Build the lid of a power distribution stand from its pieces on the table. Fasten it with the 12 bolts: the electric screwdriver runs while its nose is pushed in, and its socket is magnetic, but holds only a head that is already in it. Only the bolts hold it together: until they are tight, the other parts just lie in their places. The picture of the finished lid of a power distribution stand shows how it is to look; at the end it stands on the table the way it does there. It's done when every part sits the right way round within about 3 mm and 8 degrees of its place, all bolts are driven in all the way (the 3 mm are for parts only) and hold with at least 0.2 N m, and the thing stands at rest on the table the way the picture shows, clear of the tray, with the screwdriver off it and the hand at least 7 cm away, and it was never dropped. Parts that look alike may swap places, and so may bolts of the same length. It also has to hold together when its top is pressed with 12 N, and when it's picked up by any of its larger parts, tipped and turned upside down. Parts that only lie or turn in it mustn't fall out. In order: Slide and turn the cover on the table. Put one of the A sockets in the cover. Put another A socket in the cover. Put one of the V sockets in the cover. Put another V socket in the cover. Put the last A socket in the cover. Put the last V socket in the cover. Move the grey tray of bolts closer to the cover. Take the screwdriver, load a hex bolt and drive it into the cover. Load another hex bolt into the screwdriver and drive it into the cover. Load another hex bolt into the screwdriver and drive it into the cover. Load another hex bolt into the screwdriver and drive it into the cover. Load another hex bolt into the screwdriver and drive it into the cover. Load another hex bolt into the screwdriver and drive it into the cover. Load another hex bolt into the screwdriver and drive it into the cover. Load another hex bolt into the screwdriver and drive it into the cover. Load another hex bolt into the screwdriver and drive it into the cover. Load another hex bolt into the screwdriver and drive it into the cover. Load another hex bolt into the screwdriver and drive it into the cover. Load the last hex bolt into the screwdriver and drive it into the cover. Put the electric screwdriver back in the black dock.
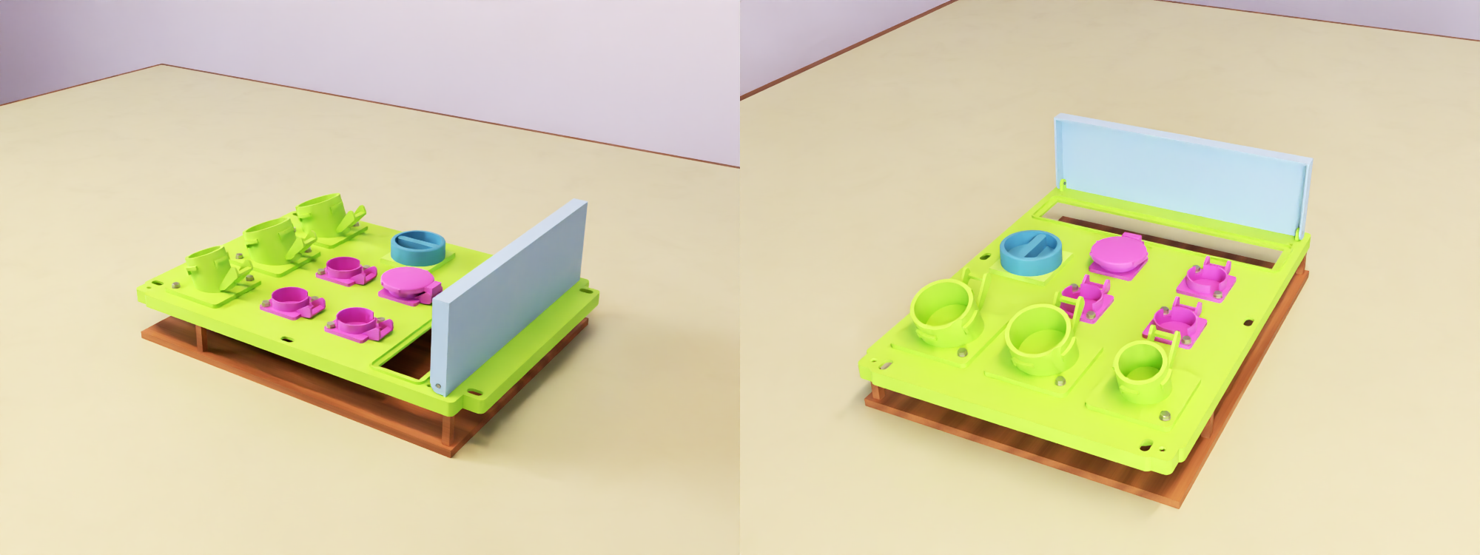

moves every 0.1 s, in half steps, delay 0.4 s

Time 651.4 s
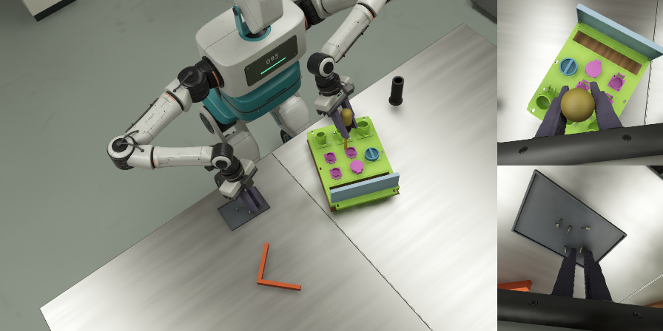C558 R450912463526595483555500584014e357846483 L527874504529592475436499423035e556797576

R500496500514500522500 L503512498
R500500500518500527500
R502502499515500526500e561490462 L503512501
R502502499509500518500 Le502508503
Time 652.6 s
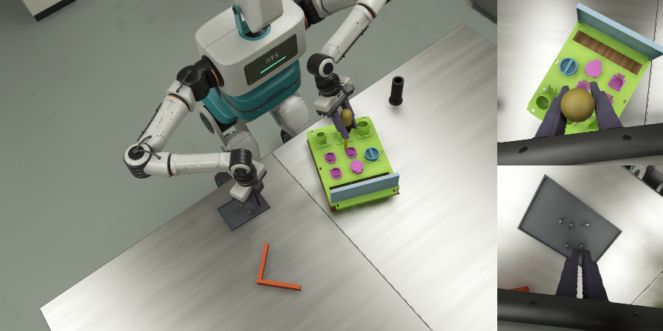C558 R449909463504600498555499584008e372843473 L527874504529592475436500423035e556796576

hold
hold
hold
hold
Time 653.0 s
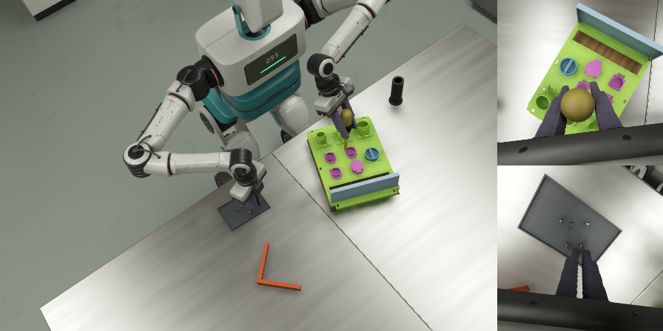C558 R449909463504600498555499584008e372843473 L527875504529592475436500423035e556796576

hold
hold
hold
hold
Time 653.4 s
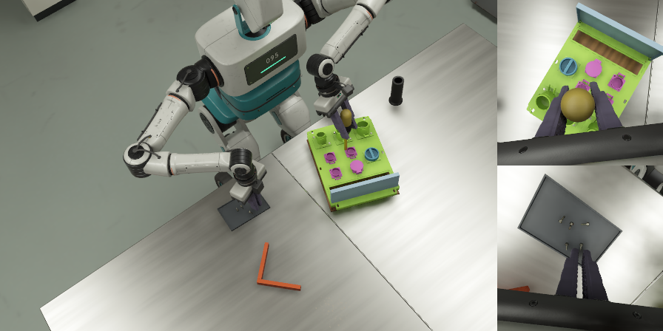C558 R449909463504600498555500584008e372843473 L527875504530592475436500423035e555796575

L502512499
hold
L500510500
L500510500
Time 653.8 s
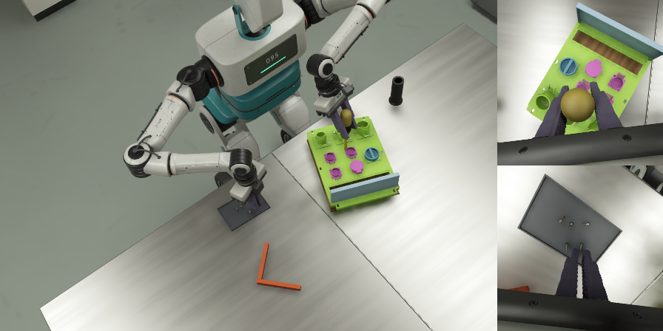C558 R449909463504600498555500584008e372843473 L527875504530592475436500423035e555796575

hold
hold
hold
L500510500
